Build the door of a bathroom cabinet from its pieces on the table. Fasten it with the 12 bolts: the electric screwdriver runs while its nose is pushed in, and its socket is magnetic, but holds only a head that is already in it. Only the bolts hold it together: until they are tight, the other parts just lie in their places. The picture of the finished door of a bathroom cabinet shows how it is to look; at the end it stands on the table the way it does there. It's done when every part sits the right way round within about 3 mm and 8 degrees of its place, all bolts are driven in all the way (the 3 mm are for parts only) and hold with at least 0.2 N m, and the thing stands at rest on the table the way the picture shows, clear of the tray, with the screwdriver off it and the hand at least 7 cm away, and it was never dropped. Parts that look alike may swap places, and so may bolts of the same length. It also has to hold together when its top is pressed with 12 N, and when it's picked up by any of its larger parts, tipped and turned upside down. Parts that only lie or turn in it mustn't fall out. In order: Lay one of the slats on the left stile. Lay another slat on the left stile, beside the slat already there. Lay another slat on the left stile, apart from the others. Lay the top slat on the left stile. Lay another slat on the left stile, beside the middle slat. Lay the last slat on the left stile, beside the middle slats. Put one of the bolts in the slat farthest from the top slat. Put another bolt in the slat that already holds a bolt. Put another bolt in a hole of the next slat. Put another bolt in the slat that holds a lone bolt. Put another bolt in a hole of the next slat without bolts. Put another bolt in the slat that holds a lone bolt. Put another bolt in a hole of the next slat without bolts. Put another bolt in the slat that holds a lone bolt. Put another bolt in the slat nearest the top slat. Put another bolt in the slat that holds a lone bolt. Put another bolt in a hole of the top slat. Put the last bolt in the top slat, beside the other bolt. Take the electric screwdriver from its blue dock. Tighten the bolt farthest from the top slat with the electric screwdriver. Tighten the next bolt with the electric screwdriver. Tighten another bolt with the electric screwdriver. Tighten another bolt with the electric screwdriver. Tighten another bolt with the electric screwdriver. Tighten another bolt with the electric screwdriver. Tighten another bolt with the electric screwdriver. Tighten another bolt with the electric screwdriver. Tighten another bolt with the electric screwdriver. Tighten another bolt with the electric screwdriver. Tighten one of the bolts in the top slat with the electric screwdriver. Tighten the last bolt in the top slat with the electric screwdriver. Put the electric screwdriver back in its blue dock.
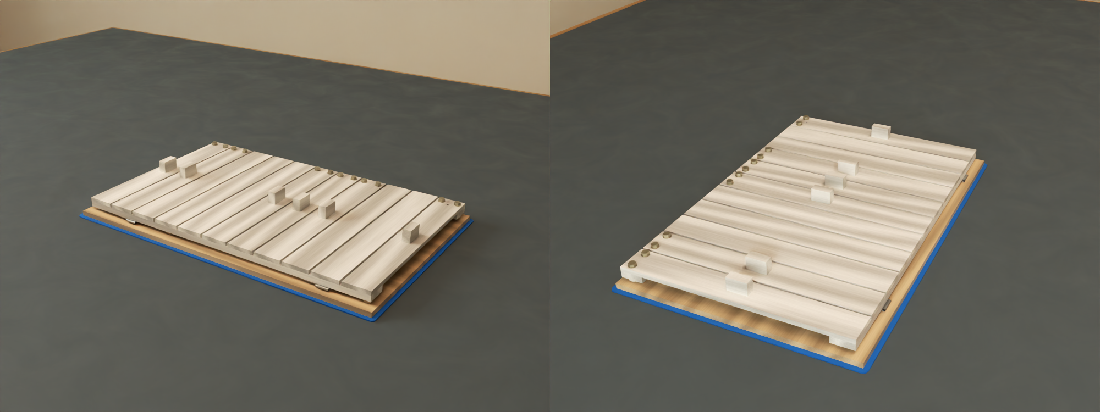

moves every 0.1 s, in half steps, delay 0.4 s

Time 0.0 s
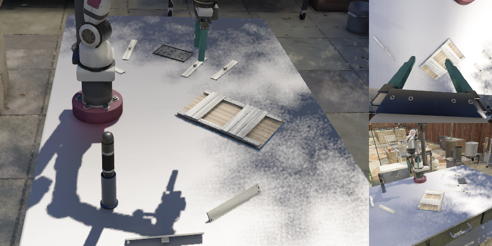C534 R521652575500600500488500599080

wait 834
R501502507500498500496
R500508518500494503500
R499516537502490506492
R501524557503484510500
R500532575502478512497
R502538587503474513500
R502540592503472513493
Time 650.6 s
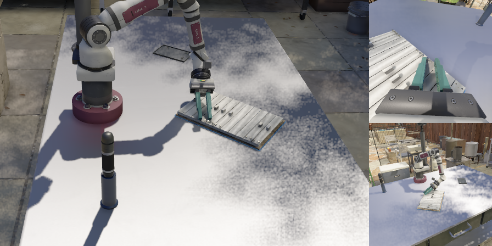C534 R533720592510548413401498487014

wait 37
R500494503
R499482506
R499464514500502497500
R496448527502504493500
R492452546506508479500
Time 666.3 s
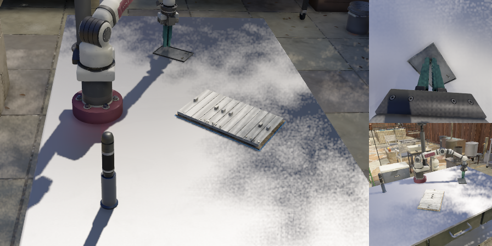C534 R495722732499600498585501552006

R499518498500494500500
R500516500500498500500
R500510500
hold
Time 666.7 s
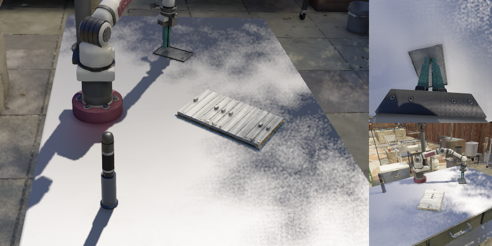C534 R495723731500600498566501575006

hold
hold
hold
R500502500500500500515
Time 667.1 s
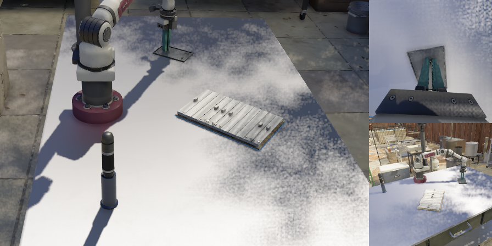C534 R495725731500600498565501576006

R500502500500500500505
hold
hold
hold
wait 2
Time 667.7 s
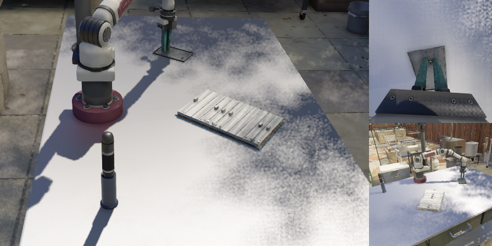C534 R495725731500600499565501576011

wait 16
R500494500
R500480500
R500466500495498494500
R500460500487498485500
R501460502482500478500
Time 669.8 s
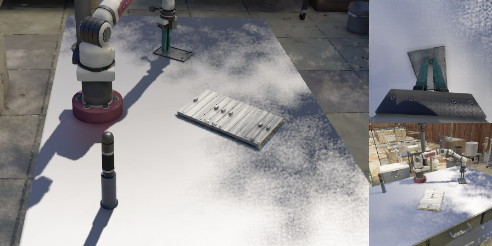C534 R495724731500600498565501576011

R500464503480502475500
R498486501482502476500
R500520500486502480500
R500538500491502489500
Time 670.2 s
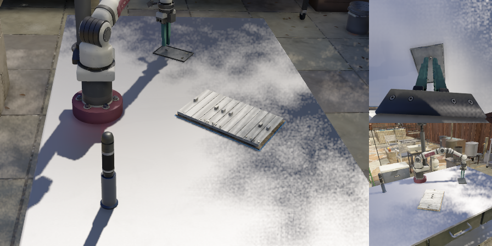C534 R495717731509599491565501576011

R500538500495502497500
R500524500
R500510500
hold
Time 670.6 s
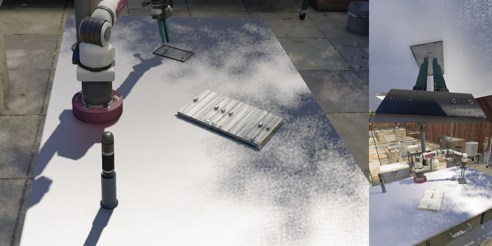C534 R495719731522596481566500575011

hold
hold
hold
hold
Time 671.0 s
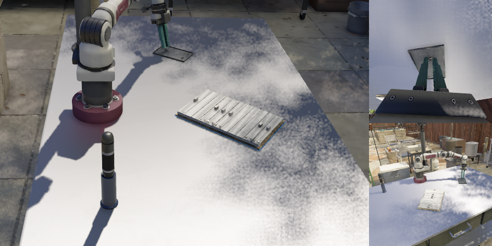C534 R495722731522595480566501575011

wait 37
R500504500500498500500
R501508502
R501512502500498500500
R500512500
R500510500
R500508500
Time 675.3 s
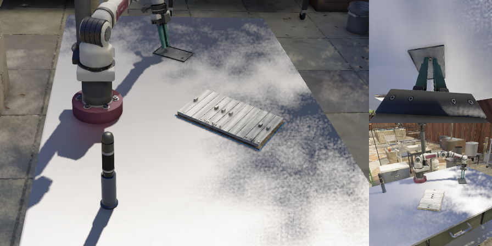C534 R495723731522595480566501575011

hold
hold
hold
hold
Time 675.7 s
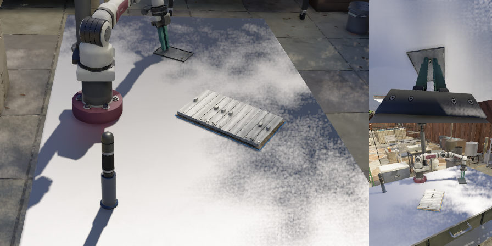C534 R495725731522595480565501576011

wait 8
R500502500500500500489
hold
hold
hold
hold
hold
hold
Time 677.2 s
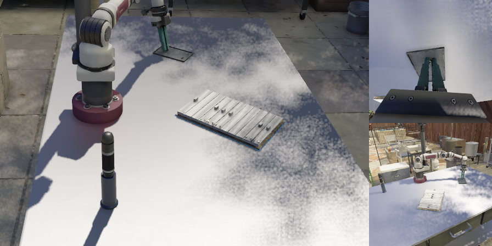C534 R495725731523595480565500576006

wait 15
R500500500
R500488500
R502472496500498500500
R506454485497492500500
R510444468490484501500
R516456438476472502500
R520476408463458505500
R524488394455452509500
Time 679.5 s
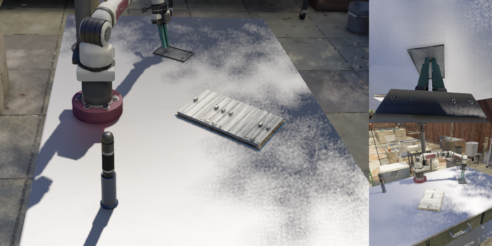C534 R496719730523595480563501577006

R525492393455452512500
R525492393455452514500
R525492393454452517500
R527494392454454520500
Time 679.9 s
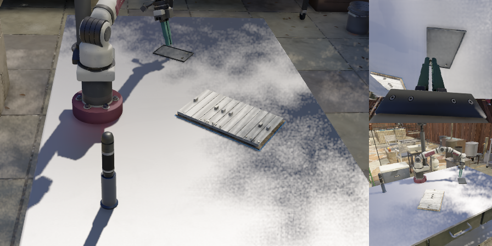C534 R500713714527590467539521590006

R525492393457456523500
R527490392456456526500
R527492392456458529500
R528492393456460531500
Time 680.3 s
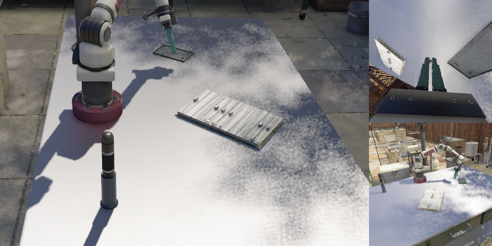C534 R506711691531581451503551586006

R527492394456462534500
R525492396458464537500
R525492396460466539500
R525494396461470540500
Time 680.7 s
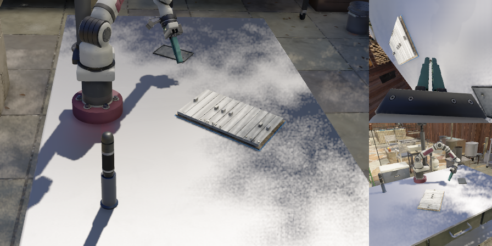C534 R512709669532571438466570562006

R525494396465472542500
R524494394467474545500
R525494396469476547500
R525494396472480547500
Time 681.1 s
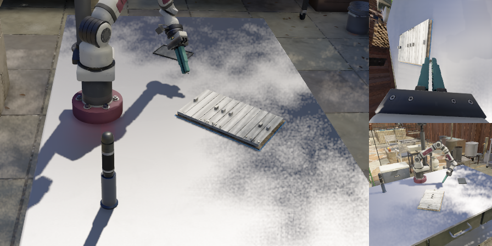C534 R518708647530561426434569530006

R524494397476482546500
R521494397479484546500
R522494398480486545500
R522500404485488541500
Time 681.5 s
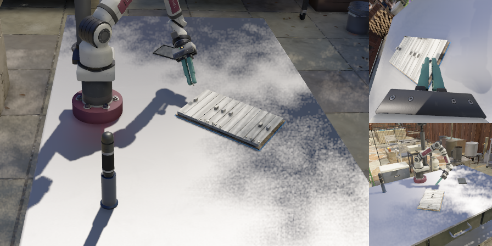C534 R523707622522553418409541502006

R519510411488490539500
R513528437492494528500
R507544468496496514500
R504542489
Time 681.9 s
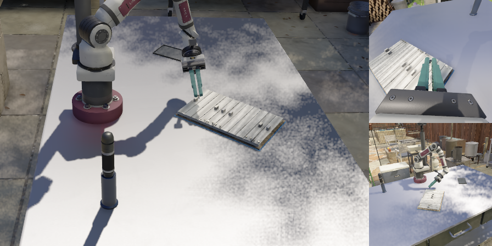C534 R527707603514549414401513491006

R502532499
R500518500
hold
hold
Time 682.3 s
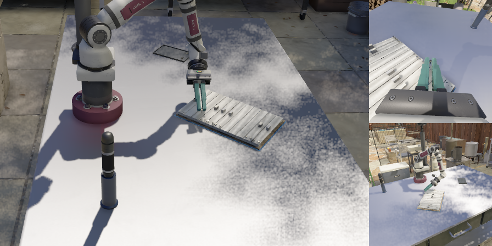C534 R529714594510547412401499488006

R501500502
hold
hold
hold
hold
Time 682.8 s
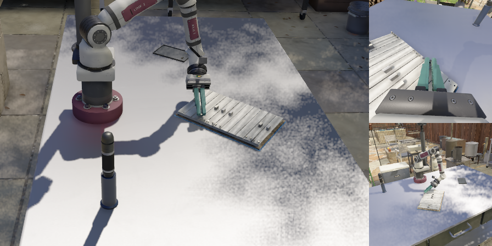C534 R529717594511548413401499487006

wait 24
R500502500
R500504500
R498506501
R498506501
R500506500
R500506500
R500504500
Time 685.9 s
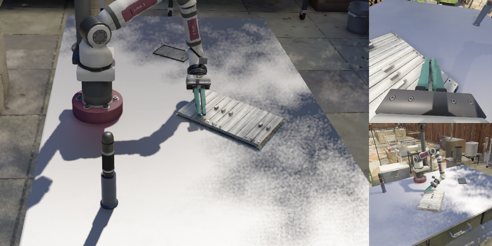C534 R529717594511548413401499487006

R500504500
hold
hold
hold
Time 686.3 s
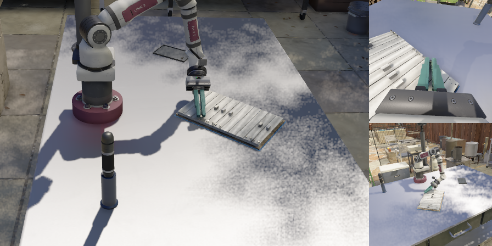C534 R529719594511548413401499487006

hold
hold
hold
hold
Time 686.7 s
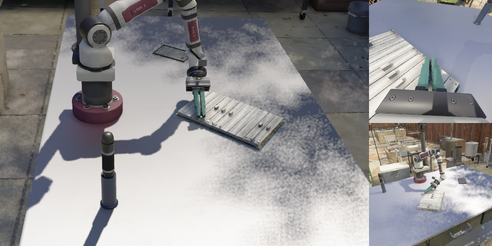C534 R529719594511548413401499487006

hold
R500502500
hold
R500504500
hold
R500502500
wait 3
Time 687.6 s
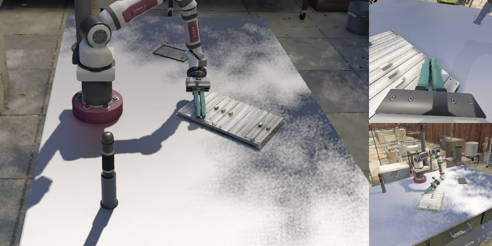C534 R529720594511548413401499487006

hold
hold
hold
hold
hold
R500500500500500500514
R500500500500500500505
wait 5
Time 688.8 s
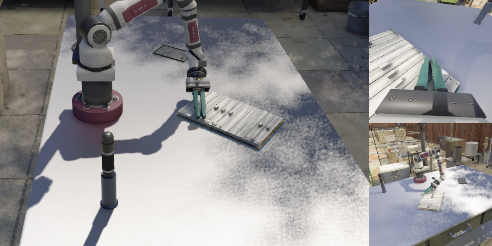C534 R529720594511548413401499487020

hold
hold
hold
hold
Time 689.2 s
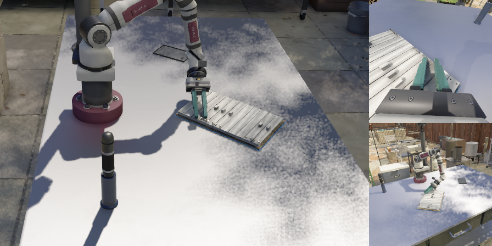C534 R529720594511548413401499487011

hold
hold
hold
hold
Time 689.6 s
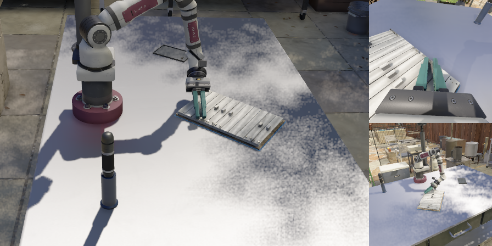C534 R529720594511548413401499487011

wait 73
R500494503
R499482506
R499466514
R499448527
R497450547506500498500
R496472573512500495500
R494492593515500493504
R492500603519500492500
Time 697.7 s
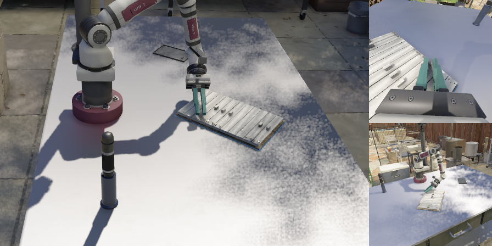C534 R529714597511548413401499487011

R491504604522502492500
R492506603522504492500
R492506603525504492500
R492506606526504494500
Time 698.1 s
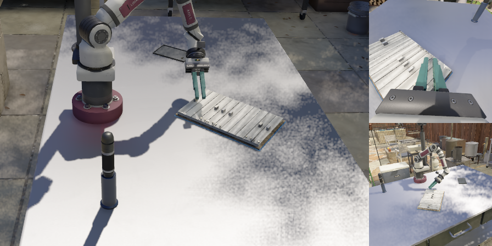C534 R528709613514555417401505487011

R490508607527506495500
R490508607530508496500
R492506606531508497500
R493504607530508498500
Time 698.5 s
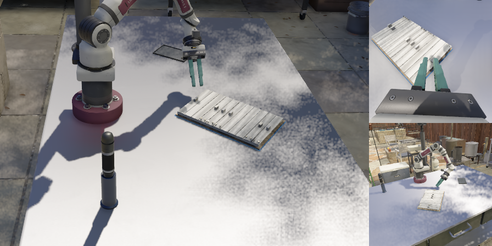C534 R526710638516568429401513491015

R493504607530508498503
R492506606531510500500
R493506607533508502500
R493504610533508502500
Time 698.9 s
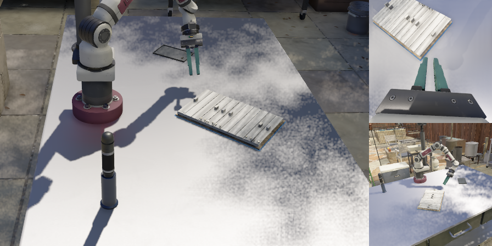C534 R524711658514580441401516498015

R491502611534508503500
R490502610534508503500
R491502611534508503500
R491504611534508506500
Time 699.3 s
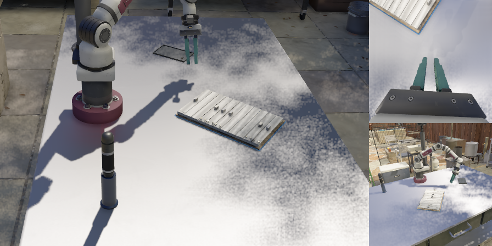C534 R522712684511591461402515509018

R493506610534508506500
R493508604534506506500
R492520587528504505500
R496538561519502505500
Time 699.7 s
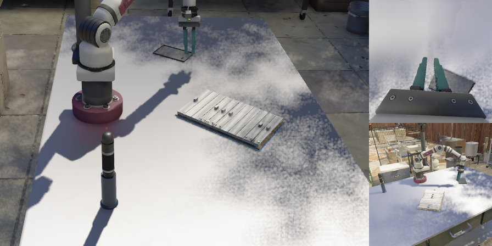C534 R520712704507598479402510517018

R498546535511502504500
R500540516504502502500
R501526504
R501512502
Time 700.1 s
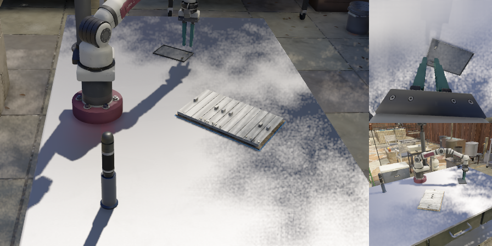C534 R517716724501600499402502522018

hold
hold
hold
hold
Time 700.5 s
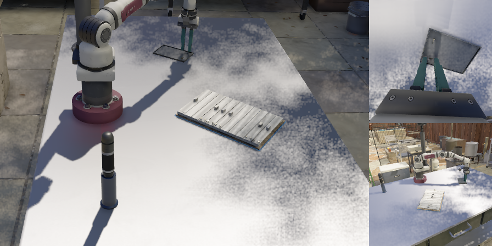C534 R517722726500600500403500523018

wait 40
R500504500
R503510500500498500500
R503512500
R500512500
R498510501
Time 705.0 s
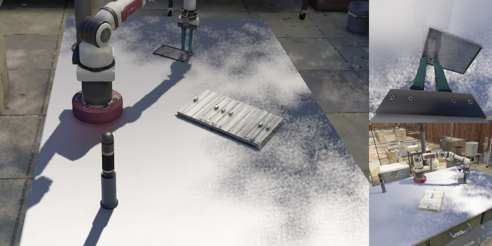C534 R517723726501600501403500523018

R498508501
hold
R500502500
hold
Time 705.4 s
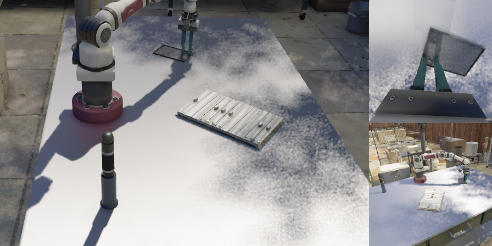C534 R517725726500600501402500522018

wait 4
R500502500500500500495
hold
hold
R500502500500500500505
hold
hold
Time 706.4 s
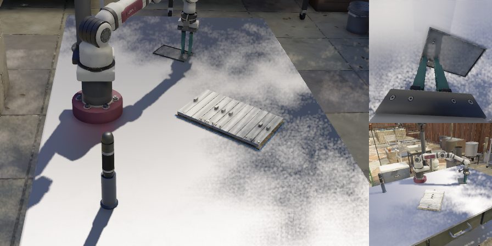C534 R517725727500600501402500522017

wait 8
R502498499
R503488500
R496480498
R485480494498500501500
R474486491
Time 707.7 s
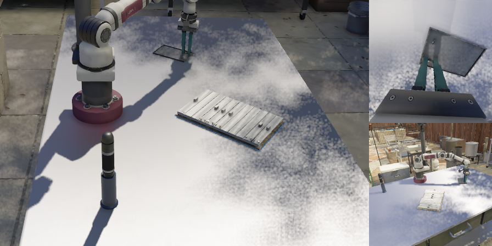C534 R518725726500600501402500522014

R470496489
R473506489500502500500
R484512493
R493516498
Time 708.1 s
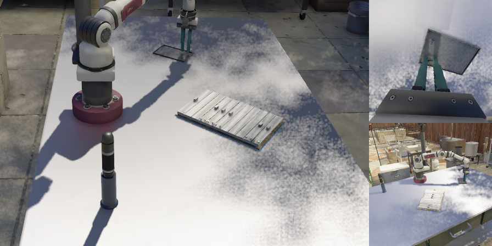C534 R515722725500600500402500522014

R497516500
R500512500
hold
hold
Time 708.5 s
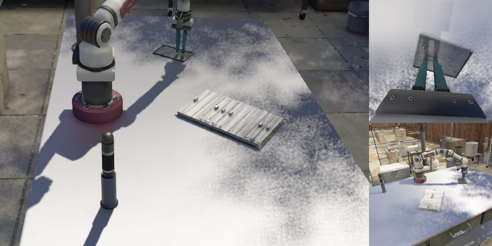C534 R511724724500600500403500523014

hold
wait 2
R500500500500500500514
R500500500500500500505
hold
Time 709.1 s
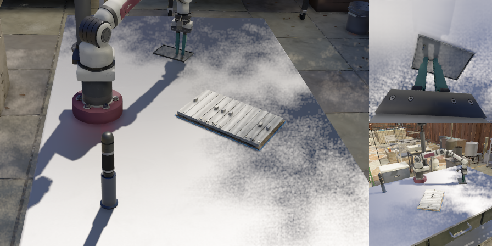C534 R511725724500600500403500523014

hold
hold
hold
hold
hold
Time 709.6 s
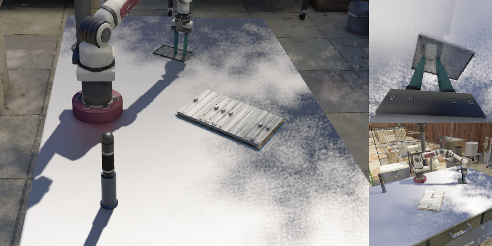C534 R511725724500600500403500523019

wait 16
R500496500500498500500
R500484500501492502500
R500474500500482503495
R502472499501466504500
R503476500504452507500
R502482499505442509500
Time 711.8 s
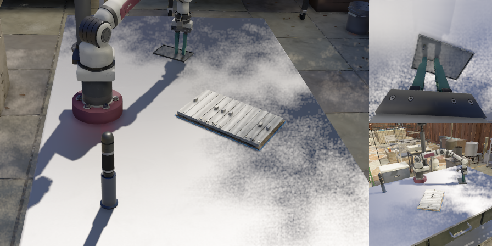C534 R511724724500600501402500520019

R502486499505438509500
R504488499508438509500
R503488500509438511497
R503488500510438509500
